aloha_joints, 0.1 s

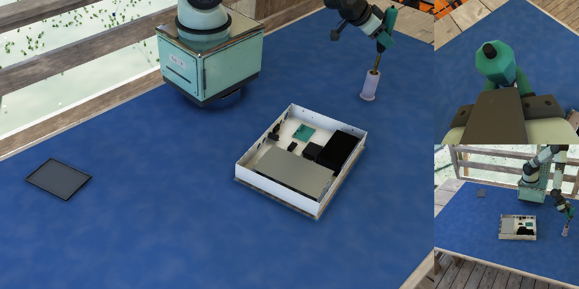R joints -60 38 -21 128 -34 -39 26, 360 364 207, 38 64 -66, 87 -50 1, 38. Camera 876 -760 830, -55 49 -68, 67 74 0
[-1.054, 0.659, -0.371, 2.228, -0.591, -0.677, 0.450, 0.41]

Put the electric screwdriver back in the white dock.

[-1.053, 0.753, -0.366, 2.217, -0.530, -0.753, 0.407, 0.00]
